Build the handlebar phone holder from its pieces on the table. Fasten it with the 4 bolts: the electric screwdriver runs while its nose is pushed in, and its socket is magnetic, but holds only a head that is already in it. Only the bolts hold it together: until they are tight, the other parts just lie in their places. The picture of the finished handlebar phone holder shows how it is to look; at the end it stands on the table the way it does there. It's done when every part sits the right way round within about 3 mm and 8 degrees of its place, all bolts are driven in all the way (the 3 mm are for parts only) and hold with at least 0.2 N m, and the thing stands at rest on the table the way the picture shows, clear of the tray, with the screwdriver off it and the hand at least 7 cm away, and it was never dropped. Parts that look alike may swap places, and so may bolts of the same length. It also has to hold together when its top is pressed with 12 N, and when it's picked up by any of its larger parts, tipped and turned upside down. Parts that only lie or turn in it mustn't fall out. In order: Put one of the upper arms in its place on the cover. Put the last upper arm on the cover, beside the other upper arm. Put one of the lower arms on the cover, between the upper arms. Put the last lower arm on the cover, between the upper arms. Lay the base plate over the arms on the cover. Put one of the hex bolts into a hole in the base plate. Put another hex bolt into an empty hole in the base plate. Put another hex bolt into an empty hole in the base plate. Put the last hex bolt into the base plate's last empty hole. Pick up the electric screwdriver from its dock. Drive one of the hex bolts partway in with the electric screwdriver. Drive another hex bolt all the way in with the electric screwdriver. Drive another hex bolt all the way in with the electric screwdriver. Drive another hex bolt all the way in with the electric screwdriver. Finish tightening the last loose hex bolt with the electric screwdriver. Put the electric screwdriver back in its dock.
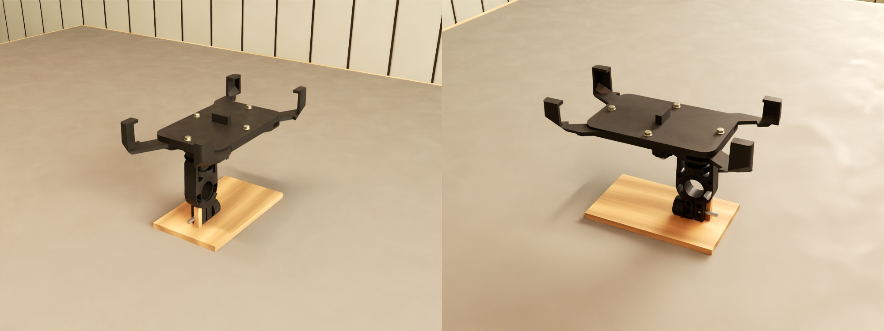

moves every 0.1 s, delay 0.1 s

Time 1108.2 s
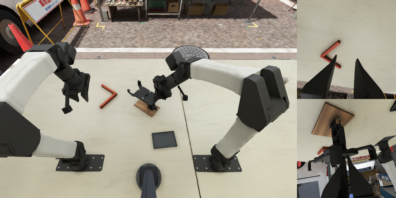C551 R509632356425565489510495401006 L426621347501596528400500505041

hold
hold
hold
hold
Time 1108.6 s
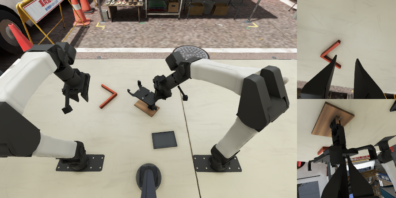C551 R509632356425565489510495401006 L426621347501596528400500505041

hold
hold
hold
hold
